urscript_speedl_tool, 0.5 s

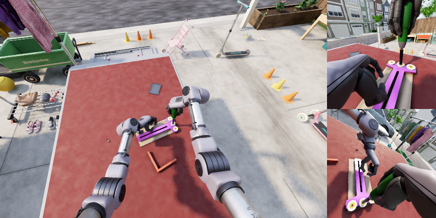R 64 705 410, -2 100 -1, -96 -2 29, 23, tips 15 26 124, 22 65 125, 5 64 125, -12 43 55, -28 40 51. L -59 825 378, 54 84 -7, -33 13 -93, 5, tips 15 -32 109, 22 -60 109, 5 -43 74, -11 -40 66, -27 -38 60. Base. Head 0 58. Camera 1627, 0 85 53, 100 0 0

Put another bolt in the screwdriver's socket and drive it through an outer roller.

speedl(in_tool([0.000, 0.000, 0.000, 0.00, 0.00, 0.00]), a=5) # right
rq_move(232) # right
set_thumb([0.000, 0.000, 0.000]) # right
set_index([0.000, 0.000, 0.000]) # right
set_middle([0.000, 0.000, 0.000]) # right
set_ring([0.000, 0.000, 0.000]) # right
set_little([0.000, 0.000, 0.000]) # right
speedl(in_tool([0.000, 0.000, 0.000, 0.00, 0.00, 0.00]), a=5) # left
rq_move(242) # left
set_thumb([0.000, 0.000, 0.000]) # left
set_index([0.000, 0.000, 0.000]) # left
set_middle([0.000, 0.000, 0.000]) # left
set_ring([0.000, 0.000, 0.000]) # left
set_little([0.000, 0.000, 0.000]) # left
set_base([0.000, 0.000, 0.000])
set_head([0.00, 0.00])
